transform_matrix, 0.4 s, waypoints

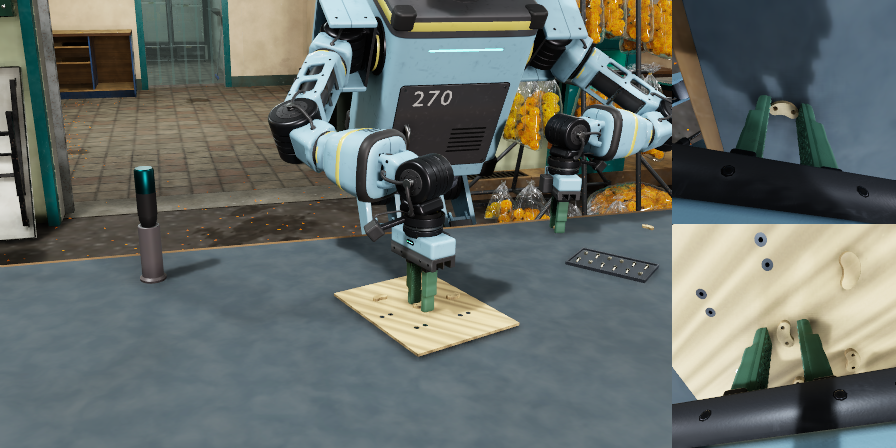R 604 -255 20, 1 1 -100, -96 -28 -1, 26. L 296 182 12, 0 0 -100, 97 -25 0, 26. Base. Camera 1589 -647 513, -92 23 -32, 24 97 0
right matrix: 0.276 -0.961 0.009 0.604 -0.961 -0.276 0.012 -0.255 -0.009 -0.012 -1.000 0.020; gripper: 0.026
left matrix: 0.248 0.969 0.000 0.296 0.969 -0.248 0.000 0.182 0.000 0.000 -1.000 0.012; gripper: 0.026
base: 0.000 0.000 0.000

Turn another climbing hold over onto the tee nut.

right matrix: 0.275 -0.961 0.005 0.603 -0.961 -0.275 0.014 -0.254 -0.012 -0.009 -1.000 0.018
left matrix: 0.248 0.969 -0.002 0.295 0.969 -0.248 0.000 0.182 -0.001 -0.002 -1.000 0.011; gripper: 0.021
